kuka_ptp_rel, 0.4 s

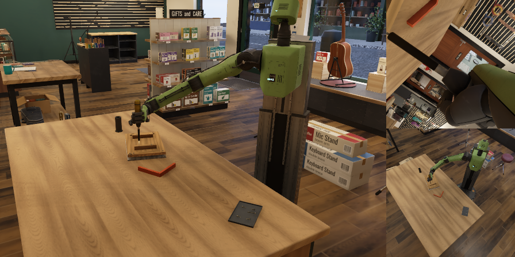R joints -7 62 55 45 -28, 506 -638 201, 88 -48 -3, 48 88 -2, 0, tips 35 65 102, 20 39 66, 5 38 66, -10 35 60. Torso joints 712. Base. Camera 1746 457 750, -82 -46 -34, -50 87 1

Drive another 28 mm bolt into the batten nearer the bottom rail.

PTP_REL {A1 0.23, A2 -0.33, A3 -0.47, A4 0.31, A5 -0.40}
SET_middle({middle_x 1.1, middle_y 0.0, middle_z 0.1})
